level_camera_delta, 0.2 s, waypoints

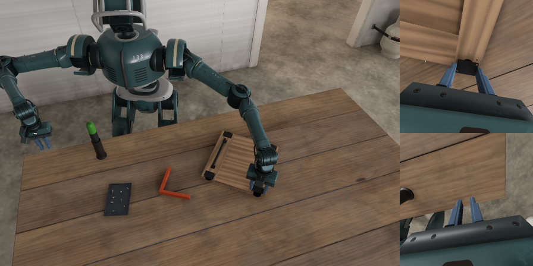R -667 985 836, 1 100 0, -96 1 -28, 18. L 242 1043 660, 0 100 0, 93 0 -38, 45. Base. Camera 1847, 0 73 68, 100 0 0

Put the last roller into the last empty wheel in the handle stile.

R500500500 L501505503500500500489 B500500500
